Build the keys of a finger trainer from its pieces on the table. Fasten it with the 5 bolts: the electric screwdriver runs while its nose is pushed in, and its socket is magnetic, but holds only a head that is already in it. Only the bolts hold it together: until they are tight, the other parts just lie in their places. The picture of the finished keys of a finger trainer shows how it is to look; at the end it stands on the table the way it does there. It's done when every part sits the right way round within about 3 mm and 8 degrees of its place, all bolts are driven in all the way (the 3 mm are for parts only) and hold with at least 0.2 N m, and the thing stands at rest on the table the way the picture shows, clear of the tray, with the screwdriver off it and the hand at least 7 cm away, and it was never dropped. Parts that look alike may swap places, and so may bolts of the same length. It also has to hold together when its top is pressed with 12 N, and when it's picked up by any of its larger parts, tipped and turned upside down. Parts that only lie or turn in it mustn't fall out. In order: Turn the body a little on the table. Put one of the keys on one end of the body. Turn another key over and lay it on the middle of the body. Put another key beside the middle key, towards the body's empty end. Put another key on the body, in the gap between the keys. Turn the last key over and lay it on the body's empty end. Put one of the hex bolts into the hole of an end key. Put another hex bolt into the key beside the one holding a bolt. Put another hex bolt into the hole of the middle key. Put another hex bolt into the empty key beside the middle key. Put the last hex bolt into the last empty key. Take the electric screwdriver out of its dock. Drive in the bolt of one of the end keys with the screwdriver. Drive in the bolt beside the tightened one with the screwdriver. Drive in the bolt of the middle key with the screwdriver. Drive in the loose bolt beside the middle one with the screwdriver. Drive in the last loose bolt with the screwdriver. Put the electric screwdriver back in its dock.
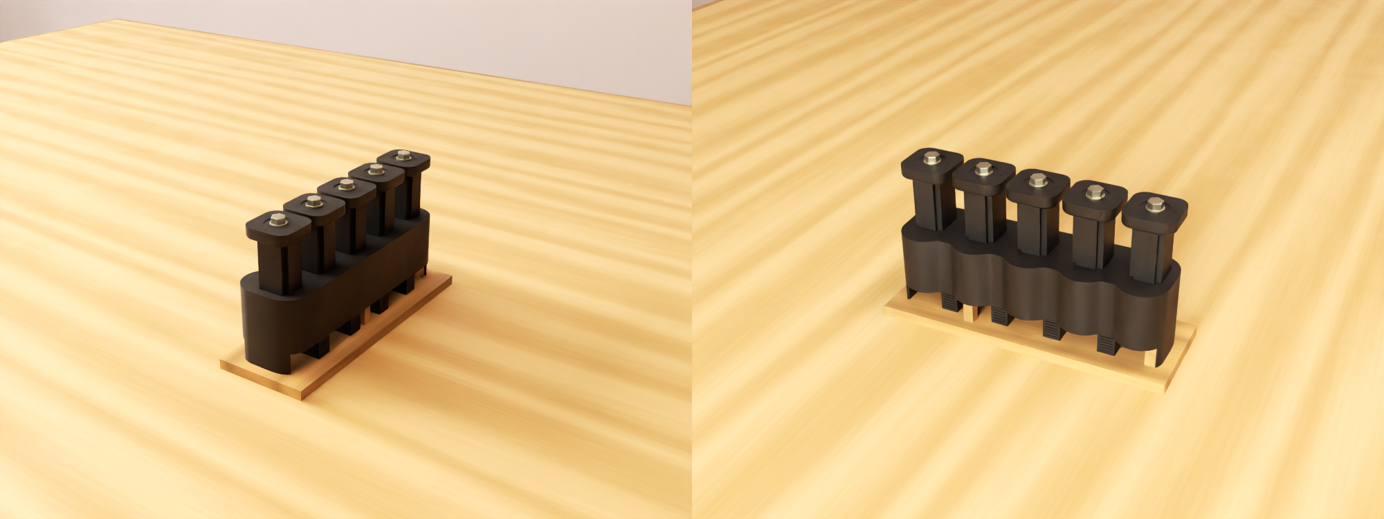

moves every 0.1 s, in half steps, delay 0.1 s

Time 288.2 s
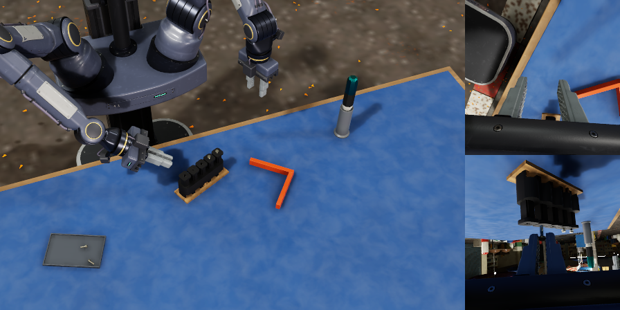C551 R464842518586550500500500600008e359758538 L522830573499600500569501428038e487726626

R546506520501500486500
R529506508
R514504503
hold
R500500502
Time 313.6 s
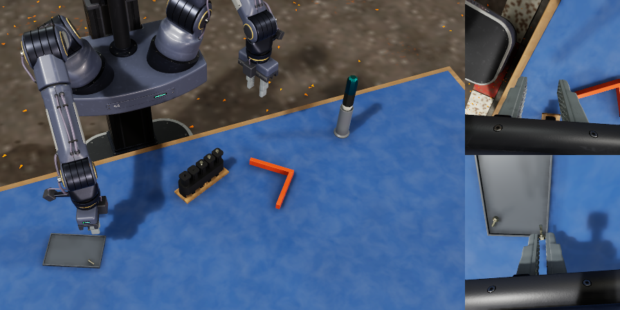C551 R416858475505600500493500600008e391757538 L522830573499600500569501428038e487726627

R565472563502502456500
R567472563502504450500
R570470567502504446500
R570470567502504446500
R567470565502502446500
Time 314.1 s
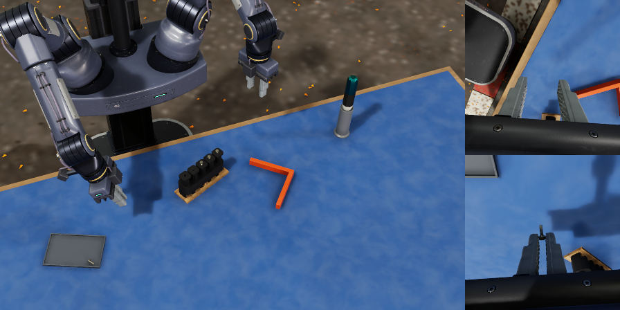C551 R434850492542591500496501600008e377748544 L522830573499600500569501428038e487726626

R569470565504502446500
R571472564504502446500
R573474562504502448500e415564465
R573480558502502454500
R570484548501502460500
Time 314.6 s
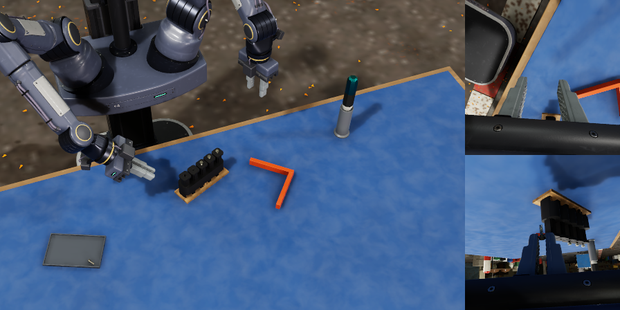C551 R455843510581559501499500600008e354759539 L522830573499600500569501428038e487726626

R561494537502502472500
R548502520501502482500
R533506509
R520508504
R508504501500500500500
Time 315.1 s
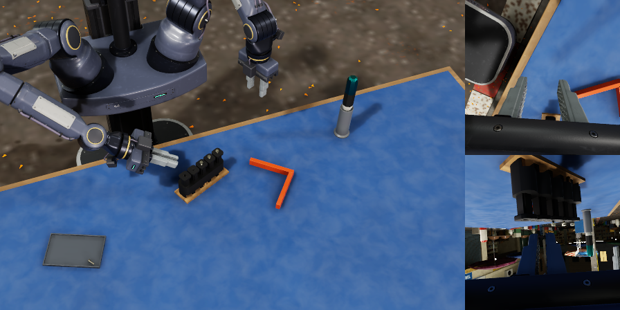C551 R468843516590543500500500600008e350774531 L522830572499600500569501428038e487726626

hold
hold
hold
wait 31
R506498502
R520500502
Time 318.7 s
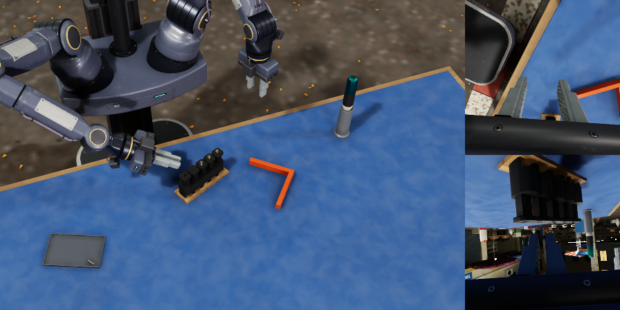C551 R469843516590543500500499600008e351775531 L522830573499600500569501428038e487726626

R536502501502500500500
R546504500504502500500
R544504500
R530504502502502500500
R516502503
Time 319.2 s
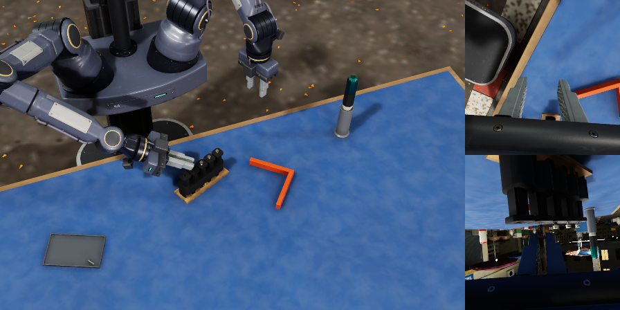C551 R479844516590543500501497600008e359777527 L522830573499600500569501428038e487726626

hold
hold
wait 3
R500500500
hold
R502502502
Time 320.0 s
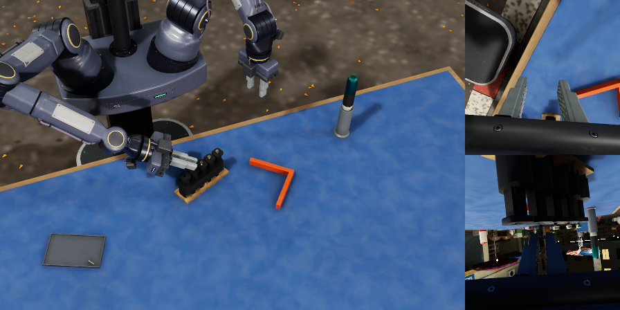C551 R479845516590543500501497600008e360778527 L522830573499600500569501428038e487726626

R502504502
hold
R500502502
hold
R500500500500500496500
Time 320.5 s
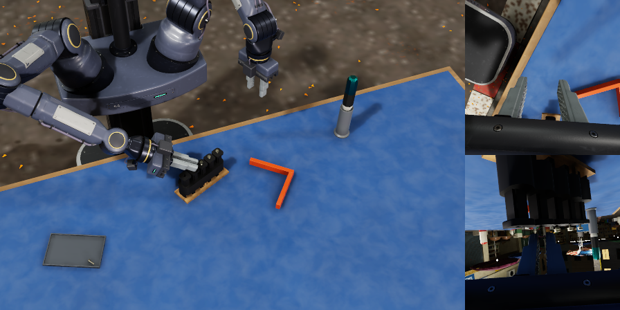C551 R480846516590543500501497600008e360779526 L522830573499600500569501428038e487726626

R500500500501500492500
R498500502501500490500
R498498504499500486500
R498500504499500484500
R496500500501500482500
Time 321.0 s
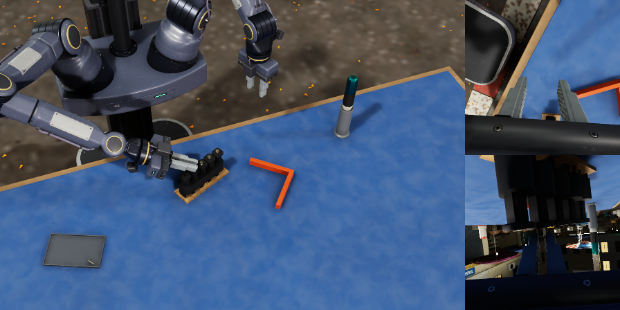C551 R480846516594535500501497600008e354792524 L522830573499600500569501428038e487726626

R496498500500500480500
R496500500500500480500
R494500500501500482500
R496500500499500488500
R498500502
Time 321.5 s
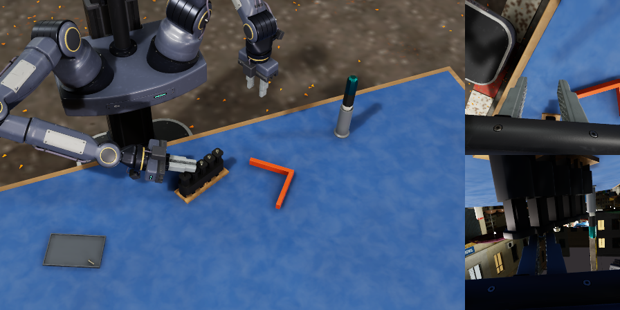C551 R479846516598520500500496600008e347809525 L522830573499600500569501428038e487726627

R500502502
R500502502
R500502502
hold
hold
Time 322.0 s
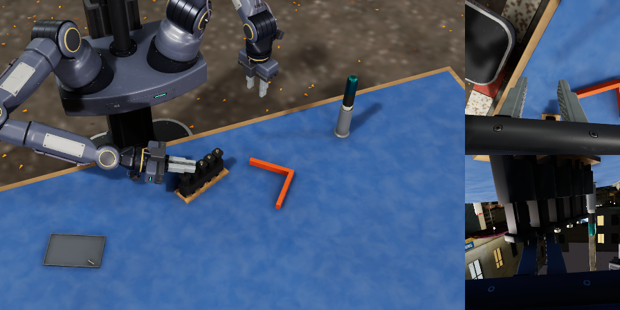C551 R479847516598519500500497600008e347810525 L522830573499600500569501428038e487726626

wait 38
R498498502500500500515
R498498502500500500509
hold
R500500502
hold
R496496502
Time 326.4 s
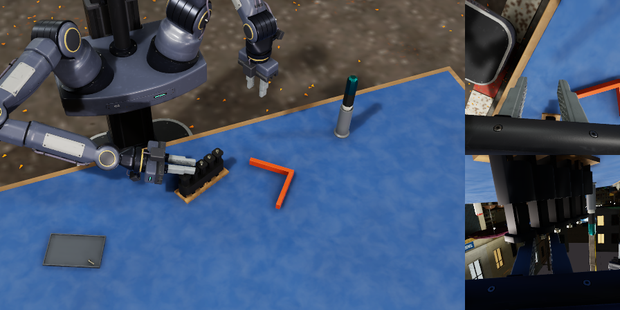C551 R479847516598519500500497600017e347810525 L522830573499600500569501428038e487726626

R492492503
R484486499
R477482494500500500503
R467482487496500500500
R460486481490498505500
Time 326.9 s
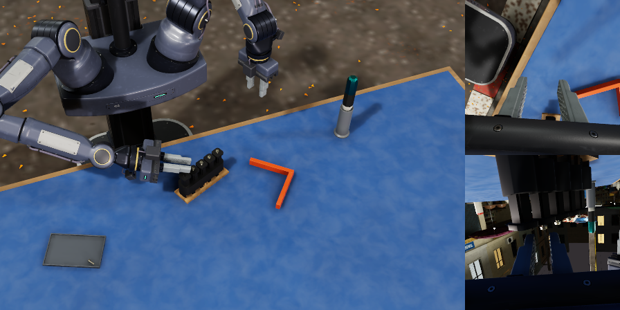C551 R474844515598519500501498600017e343804526 L522830573499600500569501428038e487726626

R460492475481496510500
R462496471471492516503
R462502471464488521495
R461504469456484524500
R461508469452482526500
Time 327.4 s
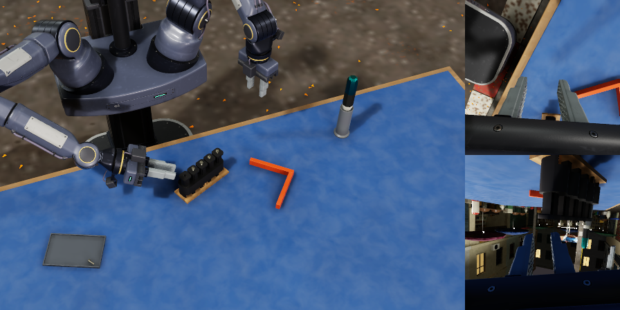C551 R465843508595531501493520598020e343789529 L522830573499600500569501428038e487726626

R463510467452480528505
R463510467454476528500
R461510465454474528500
R461510467456474528500
R463510467458472527500
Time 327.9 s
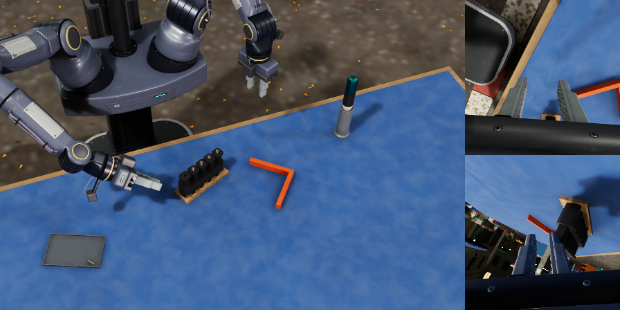C551 R454847498584554501465553578015e349772533 L522830573499600500569501428038e487726626

R463512465460468527500
R463512465462466527500
R461512465462464529500
R461512465464464529500
R461512465466462529500
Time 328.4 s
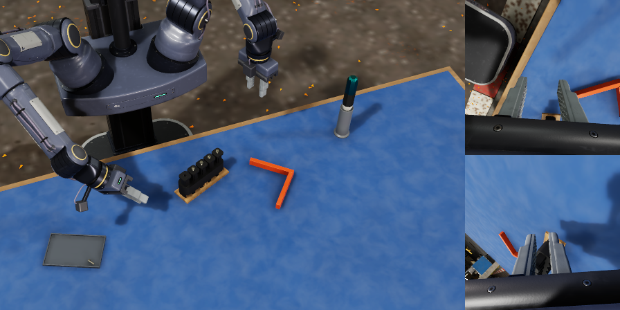C551 R444850489568573502433562541015e356764535 L522830573499600500569501428038e487726626

R463512467468460527500
R463510467470458527500
R461510467472456526500
R459510465474454528500
R461510465476454528500
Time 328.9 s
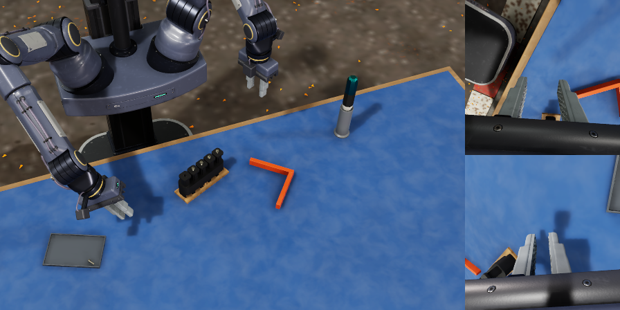C551 R434853479548588502412548495015e362763534 L522830573499600500569501428038e487726627

R461510467480454528500
R461508467482454528500
R459510465484450527500
R461510465486450527500
R461512467488450529500
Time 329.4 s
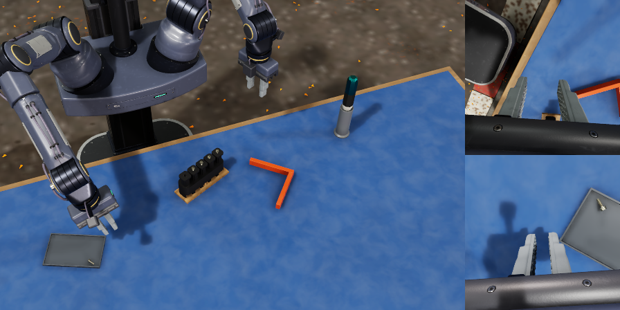C551 R423856469522598502418520447015e370768529 L522830573499600500569501428038e487726627

R461512467490450527500
R461512467494454525500
R461514467496460522500
R468518471497472516500
R470524472499482510500
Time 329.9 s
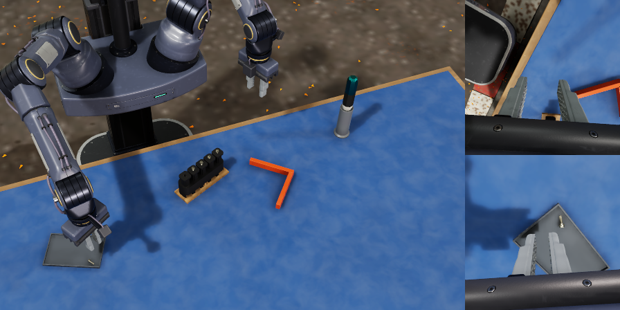C551 R414859461502600502440503420015e376774526 L522830573499600500569501428038e487726627

R476526478
R485526487498498502500
R494520495
R498512500
hold
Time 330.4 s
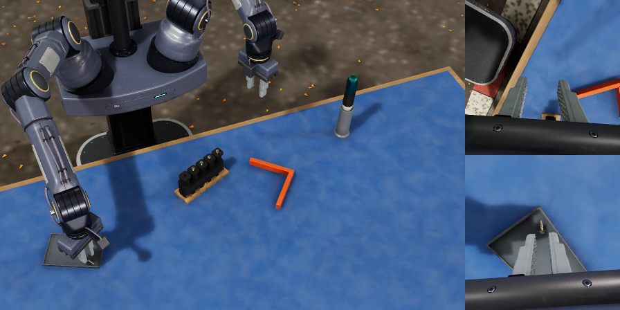C551 R410866456498600501444500417015e377781524 L522830573499600500569501428038e487726627

R500502502
hold
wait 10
R498498504
R496500504500502498500
R496504502
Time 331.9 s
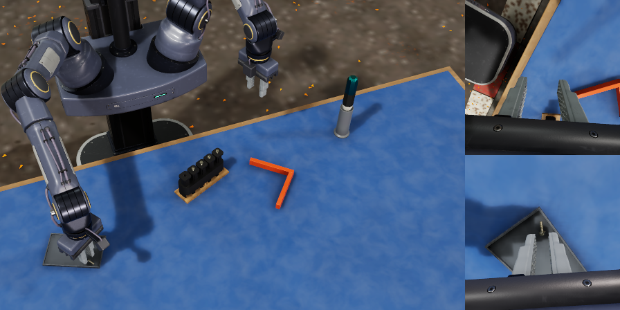C551 R410866456498600501444500417015e377781523 L522830573499600500569501428038e487726627

R498508502500502500500
R500508502e498512496
R500506502
R500504500
R500502500
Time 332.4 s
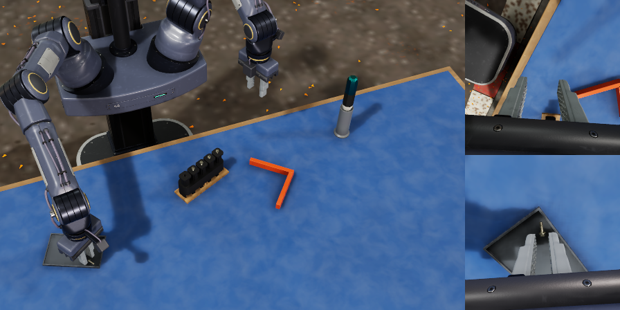C551 R410868457499600502443501418015e376783523 L522830573499600500569501428038e487726626

R500502502
R498502502
R500504502
hold
R500498502
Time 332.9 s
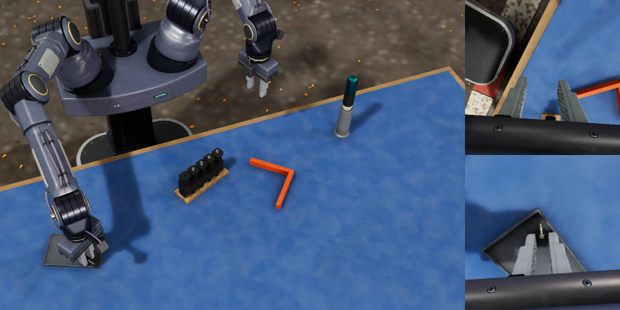C551 R410869456499600501443500418015e376783523 L522830573499600500569501428038e487726626

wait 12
R498498502500500500485
hold
hold
R500498502
hold
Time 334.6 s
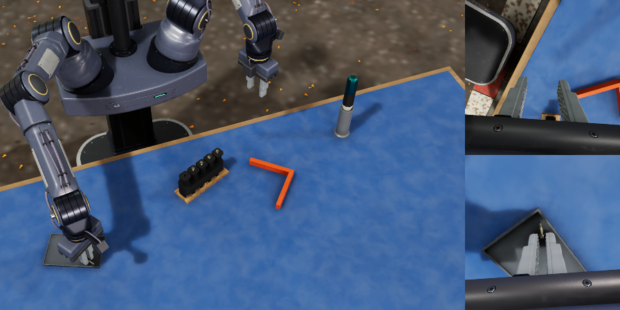C551 R410869457499600502443501418008e376783523 L522830573499600500569501428038e487726627

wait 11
R500494502
R500488502
R500476504
R503468510
R509462517500506498500
R516464525500514494500
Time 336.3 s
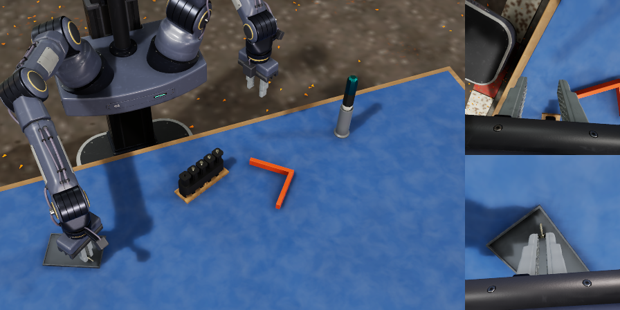C551 R410865457499600501443500418008e376780524 L522830573499600500569501428038e487726626

R522466528499524488500
R525472532501536484500
R525476536502548480500
R527478538504554478500
R527480538506556475500
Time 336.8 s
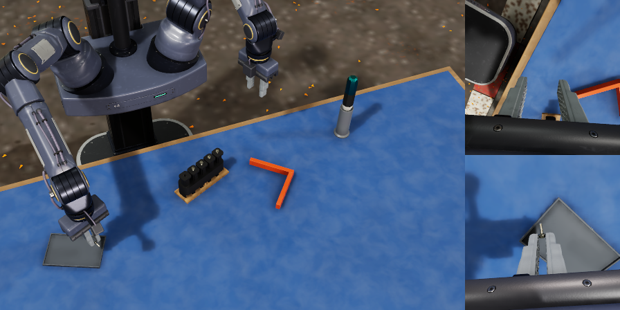C551 R416857465512599500421509439008e370768530 L522830573499600500569501428038e487726626

R529480538508556475500
R527482538510556473500
R529480540512554473500
R529482540516554473500
R531484540518554472500
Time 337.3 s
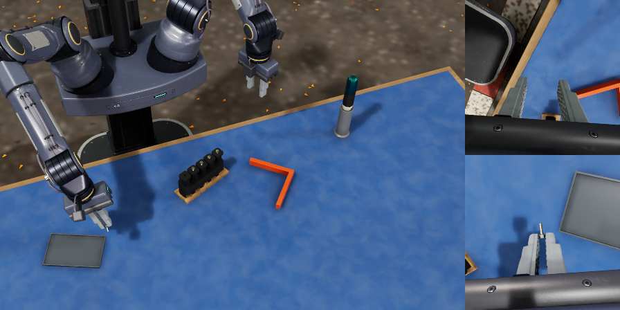C551 R423853474531595497407530481008e365761535 L522830573499600500569501428038e487726626

R529486538520552472500
R529484540522550474500
R529484540526550472500
R529484540526550472500
R529484542530548471500
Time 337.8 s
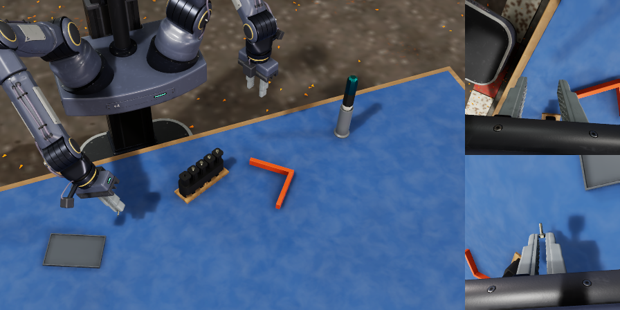C551 R431849484551586494419550531008e360756540 L522830573499600500569501428038e487726626

R529482540530546471500e471500510
R527484538532544471500
R529484540534544469500
R531484540536542469500
R531486540538538471500
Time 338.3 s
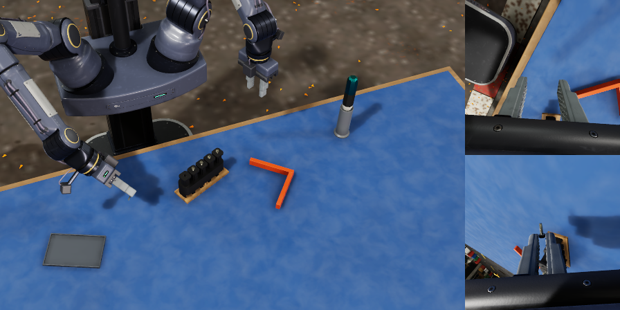C551 R440845495570571491460550577008e351755543 L522830573499600501569501428038e487726626

R531486540540536471500
R533486537542536469500
R533486537544534468500
R533488535542530471500
R535490535538526473500
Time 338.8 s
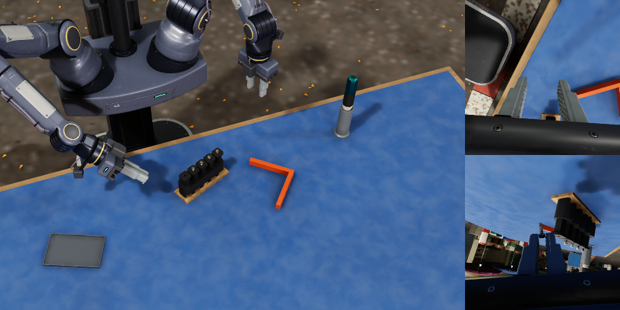C551 R448842504582556489495526596008e345761541 L522830573499600500569501428038e487726626

R535492533532520477500
R536498529523512484500
R538502525513506491500
R533506515506504496500
R525508508
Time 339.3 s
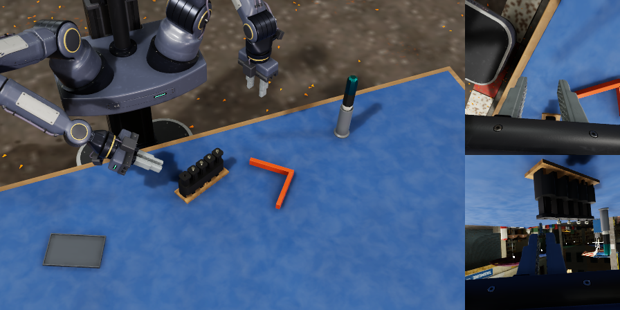C551 R459841512589543488514499599008e339777535 L522830573499600500569501428038e487726626

R518508503
R510504501
R504502502
hold
hold
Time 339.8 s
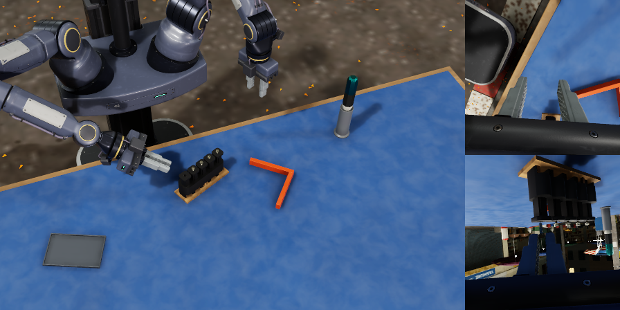C551 R462843512589543487514499599008e341780533 L522830573499600500569501428038e487726626

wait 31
R506498500
R520498498
R536500497502500500500
R546502494504502500500
R544502494504502500500
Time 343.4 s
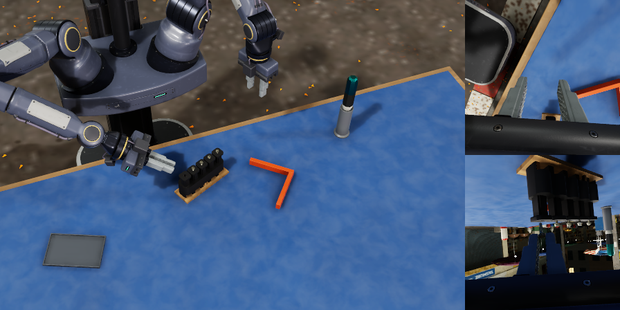C551 R467843512589543488514498599008e347781530 L522830573499600500569501428038e487726626

R530502498502502500500
R516500499502502500500
hold
R502500502
hold
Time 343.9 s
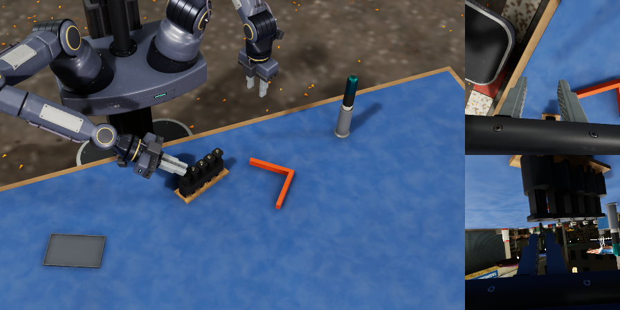C551 R473844511589543487516496599008e350783528 L522830573499600500569501428038e487726626

hold
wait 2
R502502502
R502504502
R502504502
R500502502
